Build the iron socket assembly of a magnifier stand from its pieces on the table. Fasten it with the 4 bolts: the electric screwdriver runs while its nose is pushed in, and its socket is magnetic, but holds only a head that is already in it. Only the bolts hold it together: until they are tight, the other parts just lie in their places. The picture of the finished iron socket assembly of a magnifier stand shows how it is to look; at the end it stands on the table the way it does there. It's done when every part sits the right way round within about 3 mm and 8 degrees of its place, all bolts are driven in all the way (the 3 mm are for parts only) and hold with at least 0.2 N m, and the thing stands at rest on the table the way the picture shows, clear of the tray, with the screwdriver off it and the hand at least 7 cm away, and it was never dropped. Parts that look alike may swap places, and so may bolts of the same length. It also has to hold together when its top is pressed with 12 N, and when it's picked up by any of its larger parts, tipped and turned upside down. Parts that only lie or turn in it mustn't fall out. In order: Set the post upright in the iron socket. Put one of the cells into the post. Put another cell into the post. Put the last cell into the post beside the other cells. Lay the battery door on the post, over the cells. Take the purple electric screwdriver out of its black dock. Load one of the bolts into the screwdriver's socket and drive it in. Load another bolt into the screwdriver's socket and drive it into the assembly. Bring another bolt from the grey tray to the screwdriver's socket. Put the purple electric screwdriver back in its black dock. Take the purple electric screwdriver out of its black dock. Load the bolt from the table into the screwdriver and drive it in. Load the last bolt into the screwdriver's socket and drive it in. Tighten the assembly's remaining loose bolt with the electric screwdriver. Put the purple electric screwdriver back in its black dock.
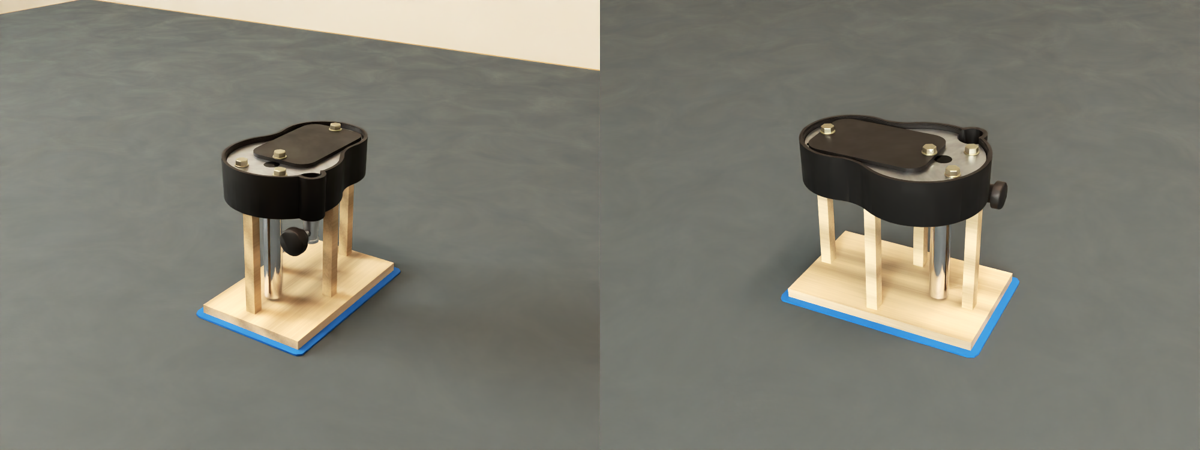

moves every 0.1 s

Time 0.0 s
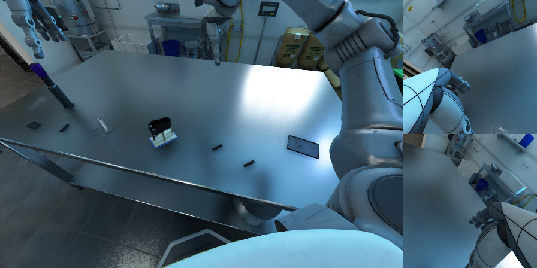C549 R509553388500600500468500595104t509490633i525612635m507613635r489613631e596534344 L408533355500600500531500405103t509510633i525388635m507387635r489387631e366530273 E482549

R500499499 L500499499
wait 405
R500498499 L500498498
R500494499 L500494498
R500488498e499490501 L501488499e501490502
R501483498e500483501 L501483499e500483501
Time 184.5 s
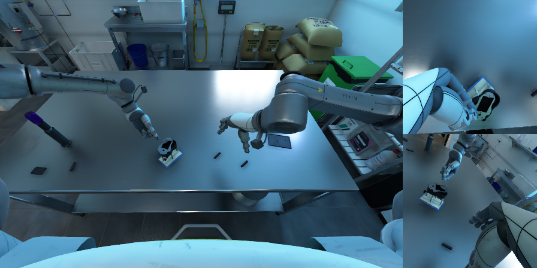C552 R532613330500600500435500576104t509490633i525612635m507613635r489613631e635564301 L453632349563539433518409464000t517457633i518441634m507453579r489456570e381541312 E500552

L506493496525508498500e488483487
L507495496525509498500
L508496496524510499500
L508497495524511500500i500501500
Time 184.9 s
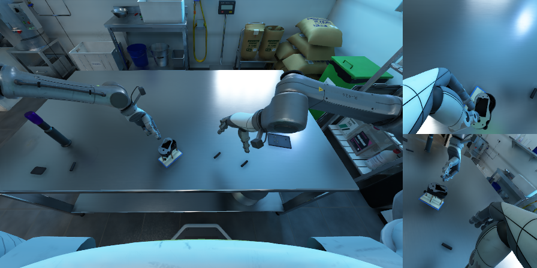C552 R532613330500600500435500576104t509490633i525612635m507613635r489613631e635564301 L456631348555561443508428431000t517460634i517439635m507453580r489457571e376534306 E500552

L507497495524512500500t500498499i500503499
L507497495523513500500t501491498i502509497m500500498r500500498
L508498495522514501500t502484495i503516494m500500496r500500497
L508498495522516502500t501483494i503516493r500500497
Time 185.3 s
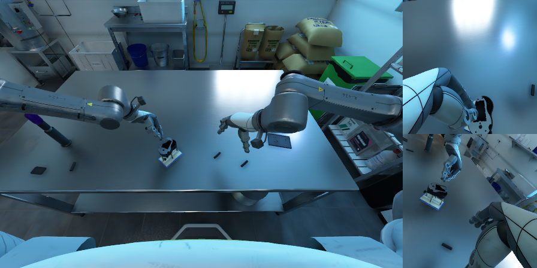C552 R532613331500600500435500576104t509490633i525612635m507613635r489613631e635564301 L458630348542579456492455411000t518455633i519444634m507453577r489456569e371534302 E500552

L508498494522516503500t502481492i503518492m500500497r500500497
L508498495521517503500t502483493i503517493m500500497r500500497
L508499495519518504500t501485494i502515494m500500497r500500497
L508500495518518505500t501488495i502512495m500500497r500500497
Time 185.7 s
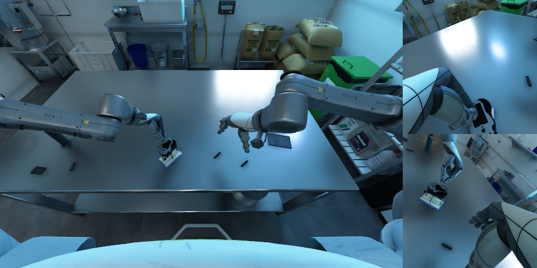C552 R532613331500600500435500576104t509490633i525612635m507613635r489613631e635564301 L461630347527592473469482407000t518455633i518445634m507453574r489456566e368540298 E500552

L508500495518518506500t499504501i499496501m500499504r500500505
L508500494517519507500
L507501495516519508500r500500506e504505505
L507502495515519509500t500501501i500498501m500501504
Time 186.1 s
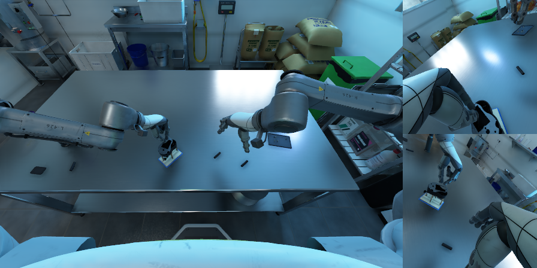C552 R532613331500600500435500576104t509490633i525612635m507613635r489613631e635564301 L464630346511599492445499417000t517459634i518441635m507452578r489457571e368544299 E500552

L507502496512516508500
L506501497508512506500
L503501498505507503500
L501500498
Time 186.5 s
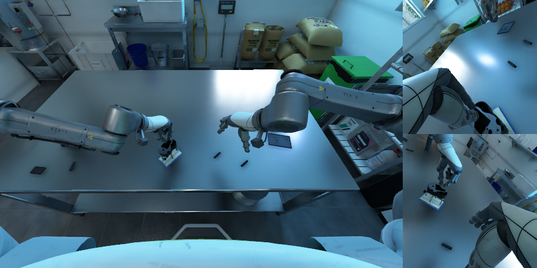C552 R532612331500600500435500576104t509490633i525612635m507613635r489613631e635564301 L466631345503600502432504426000t517459634i518440636m507453581r489457572e370545301 E500552

hold
hold
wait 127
L500500499
L499503499
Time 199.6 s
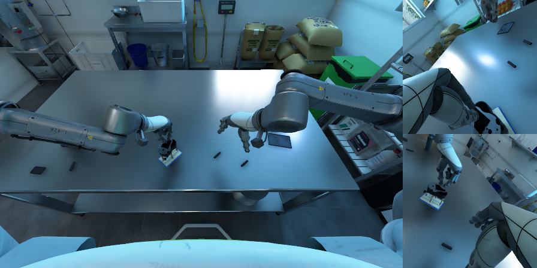C552 R532612331500600500435500576104t509490633i525612635m507613635r489613631e635564301 L466631345503600502433504426000t517459634i518440636m507453581r489457572e369545301 E500552

L498507500
L497510500501499501500
L496512501
L496512500501499501500
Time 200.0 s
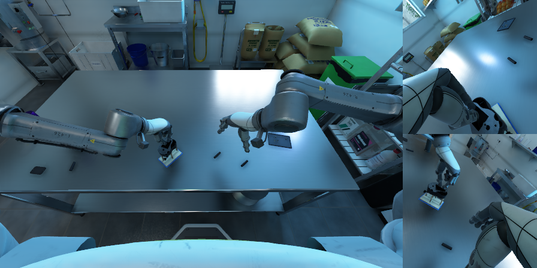C552 R532612331500600500435500576104t509490633i525612635m507613635r489613631e635564301 L464635345502600503433503426000t517459634i518440636m507453581r489457572e369549300 E500552

L498510499
L500507499
L502505500
L503503500
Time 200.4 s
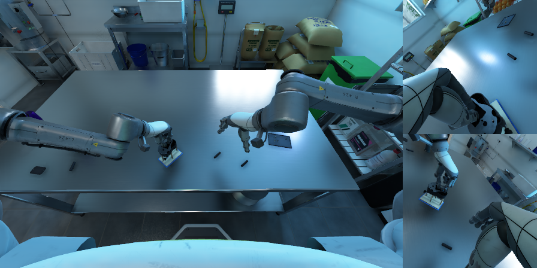C552 R532612331500600500435500576104t509490633i525612635m507613635r489613631e635564301 L464639346501600503434503425000t517459634i518440636m507453581r489457572e370552301 E500552

L503502499
L504501499
L505500499
L505500498
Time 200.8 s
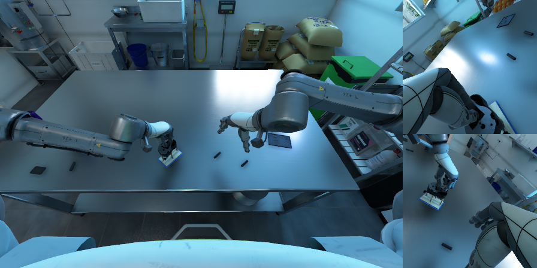C552 R532612331500600500435500576104t509490633i525612635m507613635r489613631e635564301 L466640346501600503434503425000t517459634i518442635m507453581r489457572e371553302 E500552

L505500497
L506500496
L507500495i499497501
L508500495i499496501
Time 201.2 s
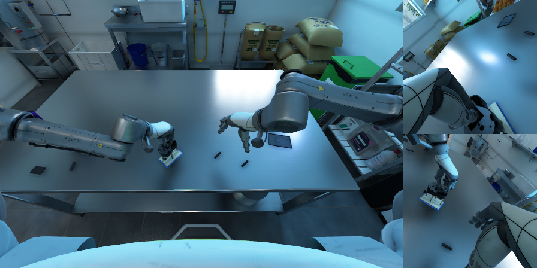C552 R532612331500600500435500576104t509490633i525612635m507613635r489613631e635564301 L467640346501600504434504425000t517459634i518443635m507453581r489457572e371554302 E500552

L509500494
L510500493i499495501e505501506
L511500492i499494501
L511500492i499493502
